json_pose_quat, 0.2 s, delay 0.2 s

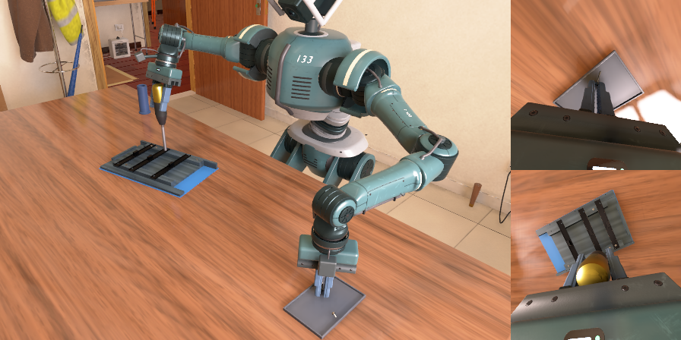R 406 -267 180, 33 4 -94, 10 -100 -1, 37. L 490 462 15, 0 0 -100, -62 79 0, 6. Base. Camera 1020 808 647, -60 -63 -50, -73 69 2
{"right": {"position": [0.406, -0.267, 0.180], "rotation": [0.012, -0.984, -0.047, -0.170], "gripper": 0.037}, "left": {"position": [0.490, 0.462, 0.015], "rotation": [0.000, 0.326, -0.945, 0.000], "gripper": 0.006}, "base": [0.000, 0.000, 0.000]}

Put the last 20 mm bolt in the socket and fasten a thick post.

{"right": {"position": [0.406, -0.267, 0.174], "rotation": [0.011, -0.984, -0.047, -0.169], "gripper": 0.000}, "left": {"position": [0.491, 0.473, 0.018], "rotation": [0.002, 0.326, -0.946, -0.001], "gripper": 0.007}}
